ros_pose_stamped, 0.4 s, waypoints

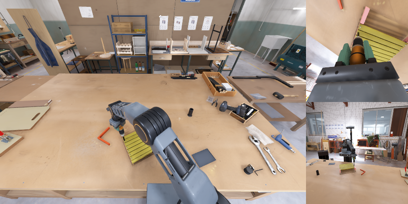R 496 405 1003, 8 14 -99, 87 -49 0, 35. Base. Camera 25 167 1620, 76 1 -65, 1 -100 0
pose: {position: {x: 0.4958, y: 0.4048, z: 1.0031}, orientation: {x: -0.861, y: -0.502, z: -0.069, w: 0.040}}
gripper: {position: 0.0348}
base: {forward: 0.0000, left: 0.0000, turn_left: 0.000}

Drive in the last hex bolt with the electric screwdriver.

pose: {position: {x: 0.4955, y: 0.4051, z: 0.9990}, orientation: {x: -0.861, y: -0.502, z: -0.068, w: 0.039}}
gripper: {position: 0.0244}
